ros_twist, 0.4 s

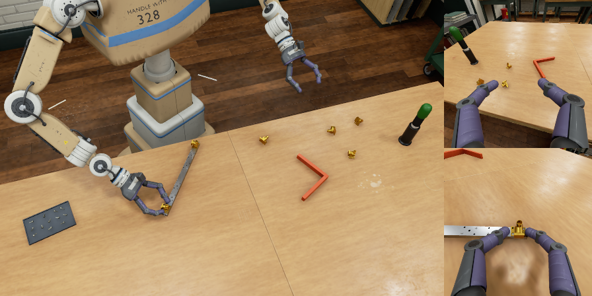R 461 -336 29, 75 37 -55, 47 -88 4, 26, tips 0 -23 146, 0 20 146. L 499 297 187, 87 -16 -47, -18 -98 0, 70, tips 0 44 146, 0 -43 147. Base. Camera 1005 -581 1131, -43 40 -81, 67 74 1

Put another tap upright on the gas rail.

right_twist: {linear: {x: -0.012, y: -0.007, z: 0.081}, angular: {x: 0.00, y: 0.00, z: 0.00}}
right_gripper: {position: 0.041}
right_thumb: {thumb_x: 0.000, thumb_y: -0.028, thumb_z: -0.001}
right_index: {index_x: 0.000, index_y: 0.031, index_z: 0.001}
left_twist: {linear: {x: 0.000, y: 0.000, z: 0.000}, angular: {x: 0.00, y: 0.00, z: 0.00}}
left_gripper: {position: 0.070}
left_thumb: {thumb_x: 0.000, thumb_y: 0.000, thumb_z: 0.000}
left_index: {index_x: 0.000, index_y: 0.000, index_z: 0.000}
cmd_vel: {linear: {x: 0.000, y: 0.000}, angular: {z: 0.000}}
